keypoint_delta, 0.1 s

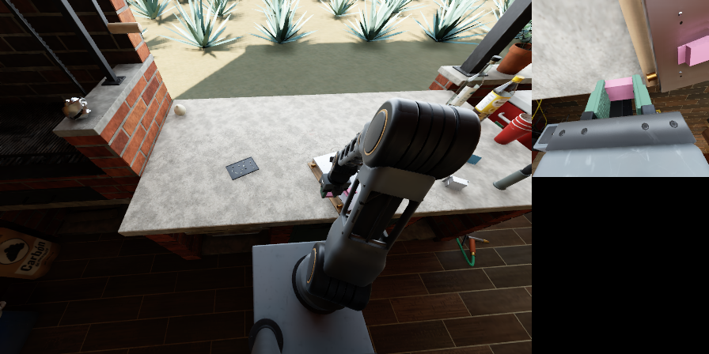R 258 629 377, -1 100 0, 100 1 8, 36. Base. Head -4 54. Camera 716, 0 81 59, 100 0 0

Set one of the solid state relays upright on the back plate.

R545500500537501500467500498 E499500
